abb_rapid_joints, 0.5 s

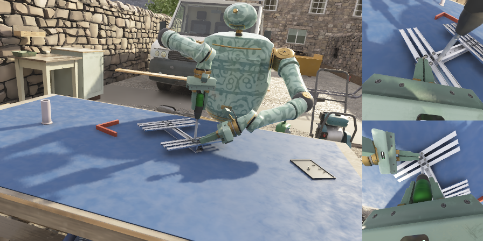R joints 113 12 -107 76 -104 95 -4, 563 -48 178, 0 0 -100, 58 -81 0, 34. L joints 68 26 -76 73 -78 38 -70, 599 -4 51, 23 -84 -50, -96 -27 0, 2. Torso joints 256. Base. Camera 1591 231 457, -90 -31 -31, -35 93 9
T_ROB_R: MoveAbsJ [113.3,12.4,-106.8,75.5,-103.5,94.9,-4.3], vmax, fine, tool0;
T_ROB_R: g_MoveTo 34.5;
T_ROB_L: MoveAbsJ [67.7,26.2,-76.3,73.4,-78.2,38.1,-69.5], vmax, fine, tool0;
T_ROB_L: g_MoveTo 1.6;
Set_torso [256.5];
Set_base [0.0,0.0,0.0];

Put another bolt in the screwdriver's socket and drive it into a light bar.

T_ROB_R: MoveAbsJ [113.0,12.5,-106.8,75.8,-103.7,94.4,-3.9], vmax, fine, tool0;
T_ROB_R: g_MoveTo 24.5;
T_ROB_L: MoveAbsJ [67.8,26.1,-76.6,73.2,-78.4,38.3,-69.4], vmax, fine, tool0;
T_ROB_L: g_MoveTo 0.0;
Set_base [0.0,0.2,0.0];
